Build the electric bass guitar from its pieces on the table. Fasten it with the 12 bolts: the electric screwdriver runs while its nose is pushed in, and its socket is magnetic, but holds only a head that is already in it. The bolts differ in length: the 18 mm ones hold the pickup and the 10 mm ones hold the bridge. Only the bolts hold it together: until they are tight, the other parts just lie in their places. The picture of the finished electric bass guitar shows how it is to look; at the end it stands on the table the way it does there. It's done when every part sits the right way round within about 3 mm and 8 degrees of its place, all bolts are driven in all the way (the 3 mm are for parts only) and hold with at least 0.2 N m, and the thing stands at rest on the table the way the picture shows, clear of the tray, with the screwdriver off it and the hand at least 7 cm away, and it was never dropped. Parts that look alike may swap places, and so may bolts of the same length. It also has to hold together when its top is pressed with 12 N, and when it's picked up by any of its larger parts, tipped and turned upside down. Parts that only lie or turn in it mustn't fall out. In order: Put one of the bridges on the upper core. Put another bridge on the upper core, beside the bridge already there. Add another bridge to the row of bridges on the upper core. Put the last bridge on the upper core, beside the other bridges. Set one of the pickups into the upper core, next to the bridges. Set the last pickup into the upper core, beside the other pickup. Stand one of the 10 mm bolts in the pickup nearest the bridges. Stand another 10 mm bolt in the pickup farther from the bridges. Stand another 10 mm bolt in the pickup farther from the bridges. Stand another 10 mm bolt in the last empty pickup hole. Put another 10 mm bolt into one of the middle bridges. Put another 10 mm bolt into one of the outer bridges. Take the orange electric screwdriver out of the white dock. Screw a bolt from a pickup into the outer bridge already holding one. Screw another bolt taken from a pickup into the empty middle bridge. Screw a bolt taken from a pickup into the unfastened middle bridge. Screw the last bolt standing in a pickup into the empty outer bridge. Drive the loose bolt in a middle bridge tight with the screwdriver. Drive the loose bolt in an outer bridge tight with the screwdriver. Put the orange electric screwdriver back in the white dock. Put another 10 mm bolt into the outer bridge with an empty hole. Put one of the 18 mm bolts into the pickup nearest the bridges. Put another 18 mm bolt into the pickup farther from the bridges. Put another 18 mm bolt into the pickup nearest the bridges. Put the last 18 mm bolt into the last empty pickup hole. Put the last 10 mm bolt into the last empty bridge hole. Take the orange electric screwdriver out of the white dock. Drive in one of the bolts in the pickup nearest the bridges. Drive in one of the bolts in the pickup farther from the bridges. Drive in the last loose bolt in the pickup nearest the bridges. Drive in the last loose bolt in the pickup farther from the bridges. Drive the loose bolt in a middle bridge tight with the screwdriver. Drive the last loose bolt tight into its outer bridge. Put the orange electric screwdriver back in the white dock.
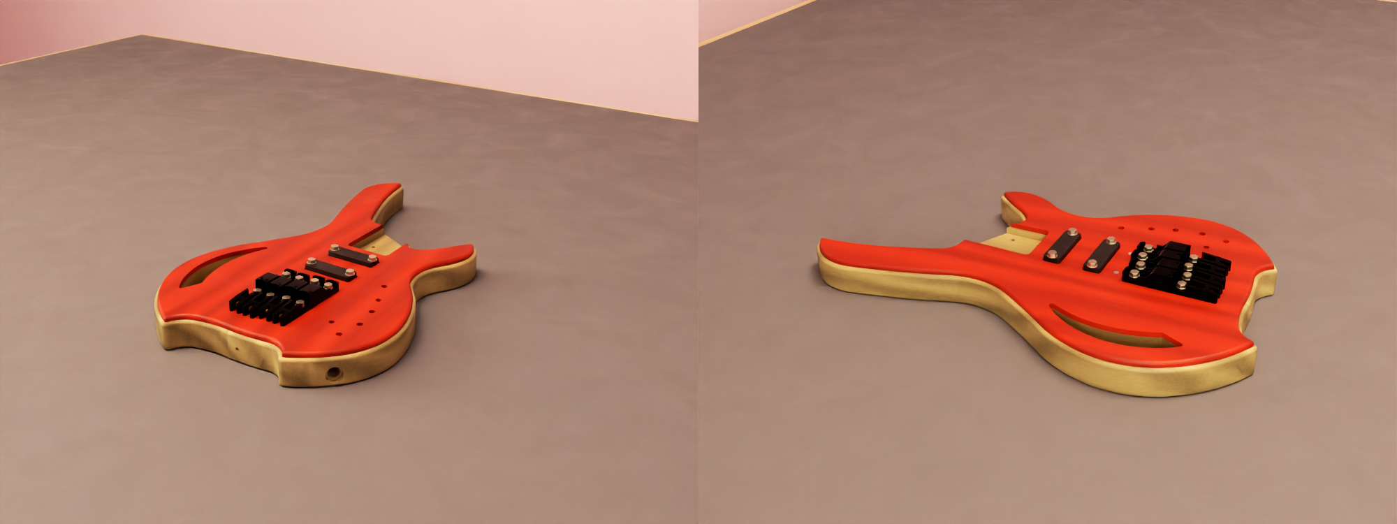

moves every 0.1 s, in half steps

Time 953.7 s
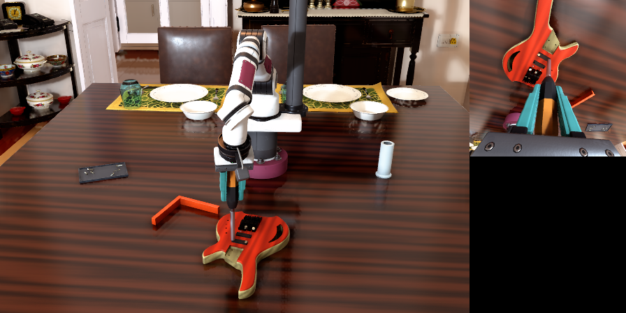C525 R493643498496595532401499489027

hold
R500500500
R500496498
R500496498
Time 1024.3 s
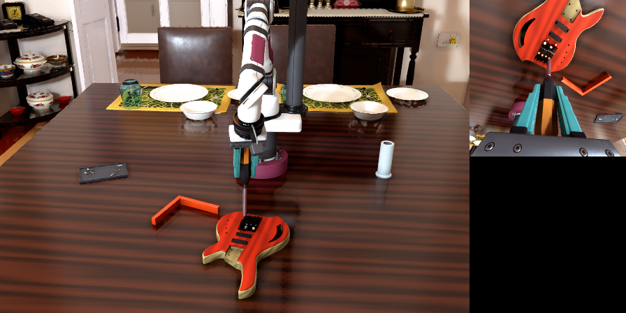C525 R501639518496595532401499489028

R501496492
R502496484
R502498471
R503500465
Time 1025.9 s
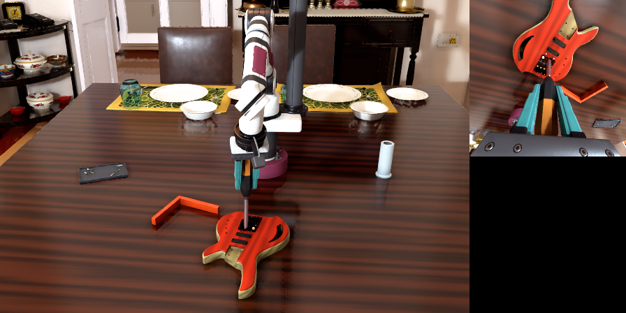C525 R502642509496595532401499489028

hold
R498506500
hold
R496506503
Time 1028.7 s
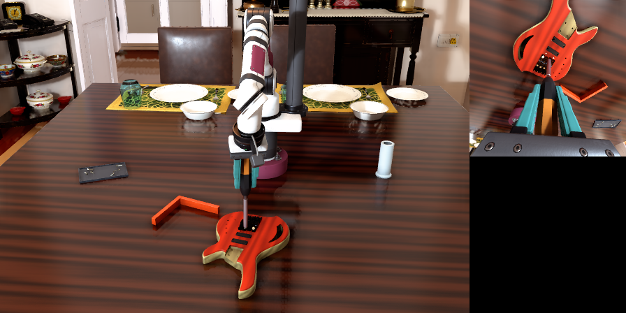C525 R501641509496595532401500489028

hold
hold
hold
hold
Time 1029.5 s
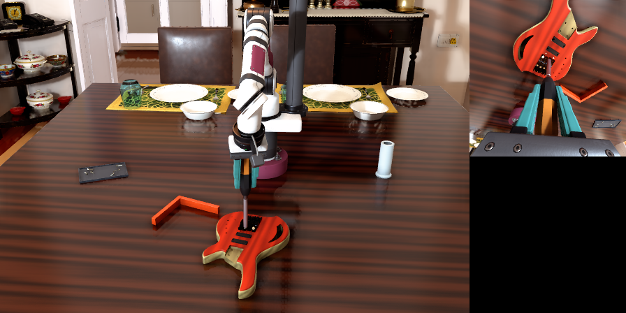C525 R501641509496595532401500489028

hold
hold
hold
hold
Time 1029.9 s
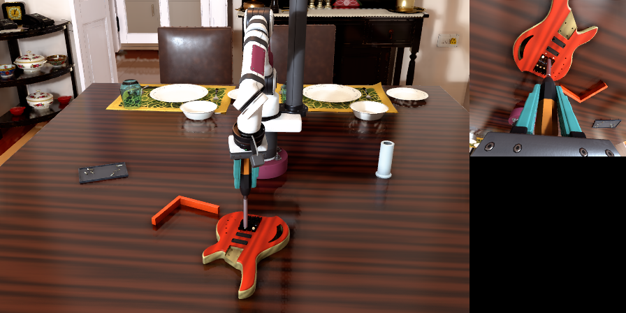C525 R501641509496595532401500489028

R500498500
R502496500
R504496497
hold
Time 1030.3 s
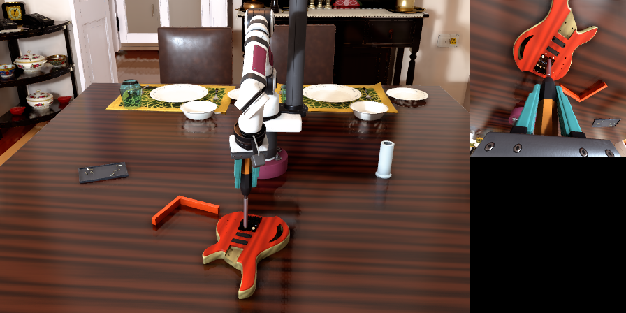C525 R501641509496594532401499489028

R502498498
R500500498
R500502500
R500504500
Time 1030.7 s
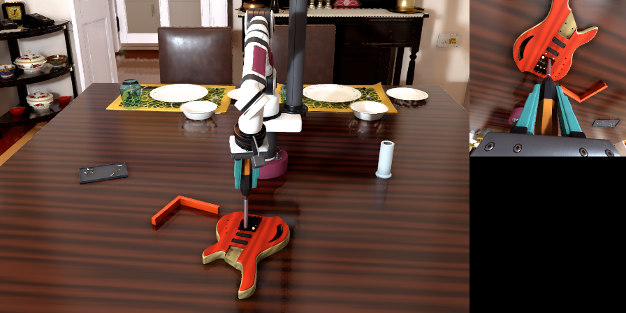C525 R502641509496594532401499489028

R500508500
R500512500
hold
hold
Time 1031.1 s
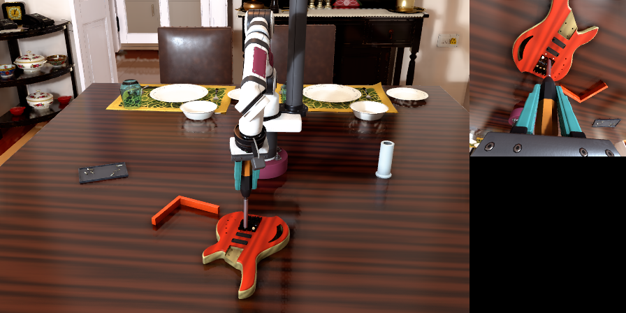C525 R501642509495594533401499489028

R498506502
hold
hold
R498506502
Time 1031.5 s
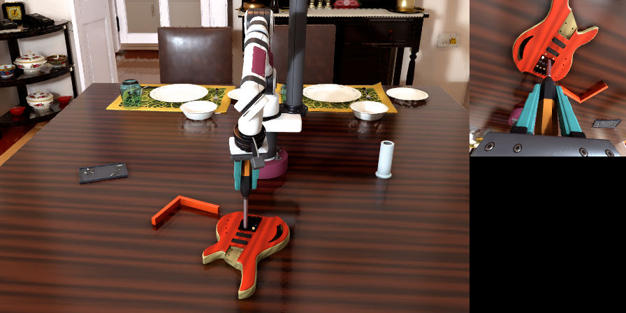C525 R501642509496595532401499489028

hold
R496506503
hold
R499506504
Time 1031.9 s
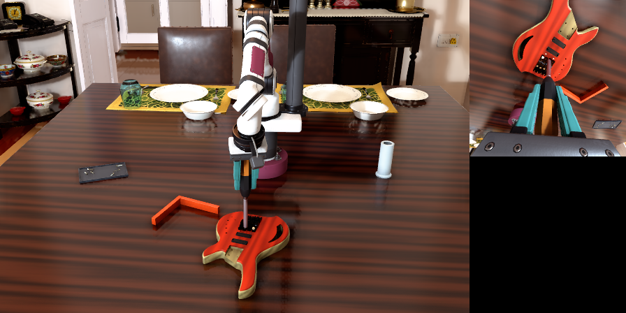C525 R501642509496595532401500489028

R498500502
R498496502
R498498500
R498500502
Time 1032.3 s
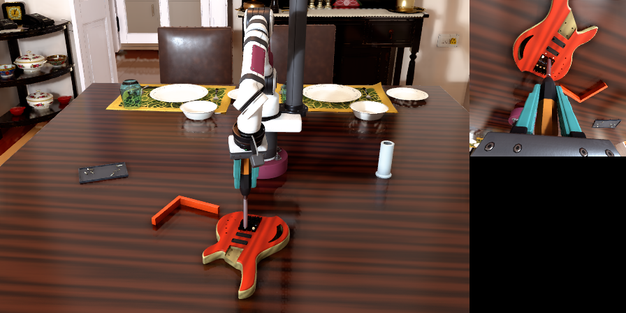C525 R501641509496595532401500489028

hold
hold
hold
hold
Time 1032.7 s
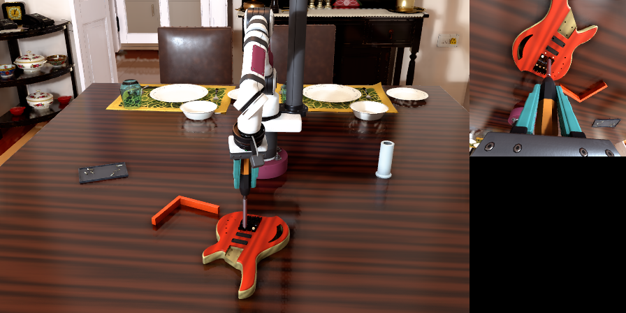C525 R501642509496594533401499489028

hold
hold
hold
hold
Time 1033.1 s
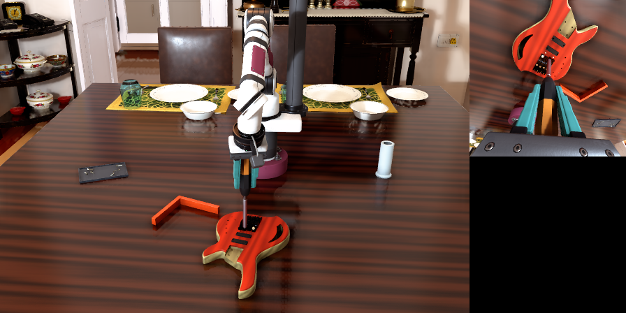C525 R501642509496594533401499489028

hold
hold
hold
hold
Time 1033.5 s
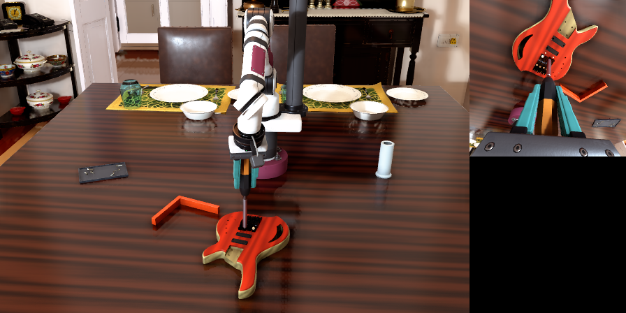C525 R501642509496594532401499489028

hold
hold
hold
hold
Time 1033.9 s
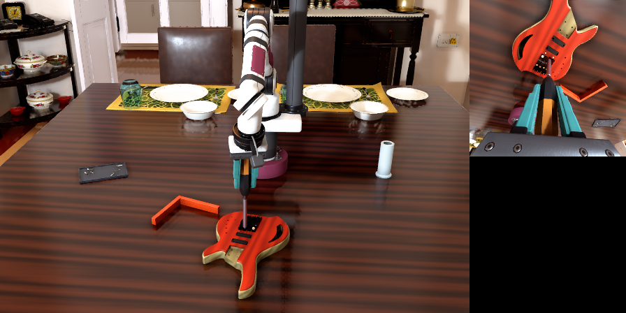C525 R501642509496594532401499489028

hold
hold
hold
hold
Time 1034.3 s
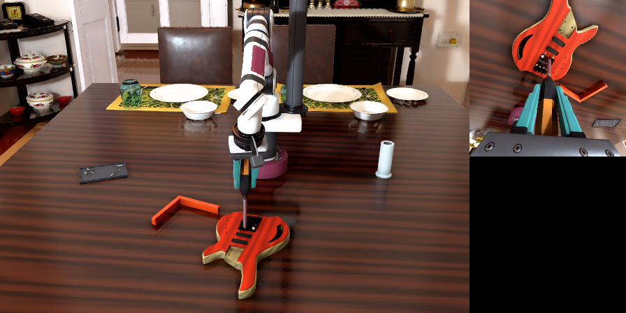C525 R501642509496594532401499489028

hold
hold
hold
hold
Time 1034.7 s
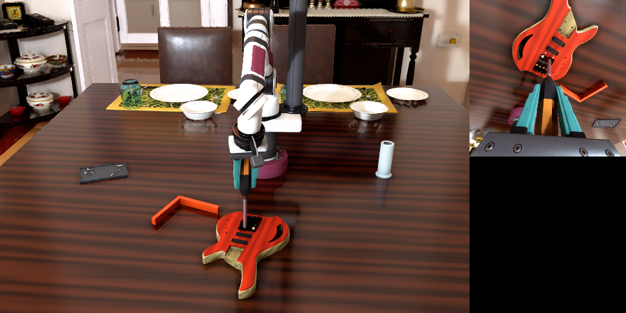C525 R501642509496594532401499489028

hold
hold
hold
hold
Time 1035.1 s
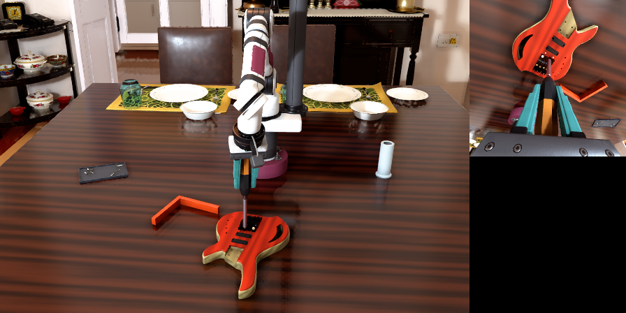C525 R501642509496594532401499489028

hold
hold
hold
hold
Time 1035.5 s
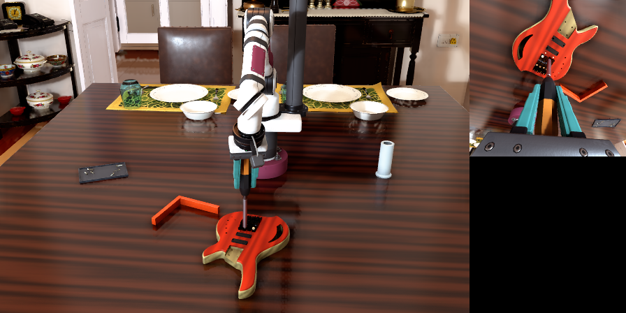C525 R501642509496594532401499489028

R500500498
R500504498
R500506500
R500512500
